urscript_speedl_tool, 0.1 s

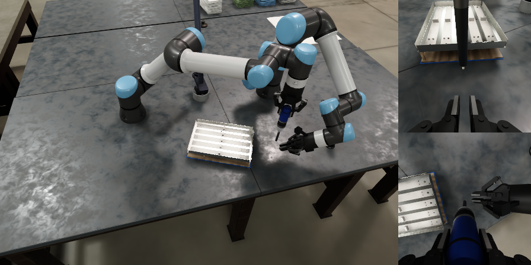R 369 780 824, -1 100 -1, 92 0 -39, 38. L 416 1003 811, -77 60 21, 27 1 96, 13. Camera 1076, 0 74 67, 100 0 0

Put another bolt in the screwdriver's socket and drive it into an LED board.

speedl(in_tool([-0.069, -0.141, -0.010, -0.02, 0.00, -0.15]), a=5) # right
rq_move(254) # right
speedl(in_tool([-0.087, 0.074, -0.124, -0.05, -0.26, -0.05]), a=5) # left
rq_move(230) # left
